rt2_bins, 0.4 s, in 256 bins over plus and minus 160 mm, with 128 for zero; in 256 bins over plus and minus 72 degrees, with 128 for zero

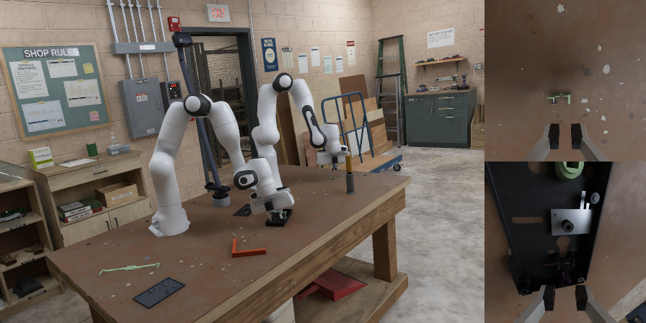R 478 -71 42, 26 1 -97, 86 45 23, 24. L 333 652 69, 0 0 -100, 74 67 -1, 14. Camera 1510 -1163 643, -73 66 -21, 69 72 -13

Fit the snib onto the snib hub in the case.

0 128 128 128 128 128 128 180 132 128 114 128 128 131 212
